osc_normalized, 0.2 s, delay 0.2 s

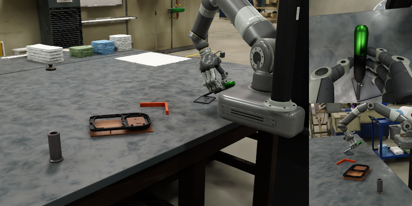R 517 -343 83, -47 -11 -88, 3 99 -14, 24, tips 0 -26 175, 30 21 178, 0 21 178, -30 22 178. Base. Camera -533 1065 542, 70 -64 -30, -68 -73 -1

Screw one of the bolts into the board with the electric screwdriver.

[0.009, -0.001, -0.001, -0.052, 0.012, 0.037, 0.88, 0.000, 0.000, 0.000, 0.000, 0.000, 0.000, 0.000, 0.000, 0.000, 0.000, 0.000, 0.000, 0.000, 0.000, 0.000]
